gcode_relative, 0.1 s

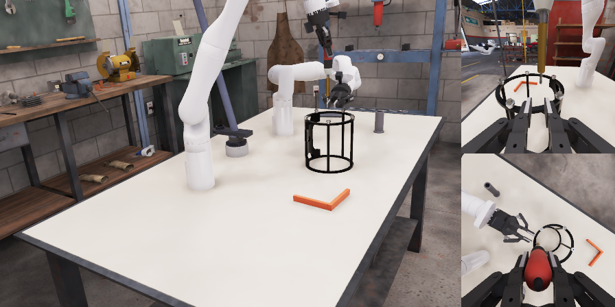R 374 91 424, 23 15 -96, 56 -83 0, 31. L 375 141 213, 7 -99 -15, -100 -7 1, 20. Camera 917 -1345 588, -54 77 -34, 83 55 -8

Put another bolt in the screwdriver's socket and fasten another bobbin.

T1 G91 G1 X-4.4 Y-14.2 Z-0.1 A0.0 B0.0 C-0.6 S1.3
T2 G91 G1 X-1.8 Y20.5 Z1.1 A1.6 B2.9 C0.6 S20.1
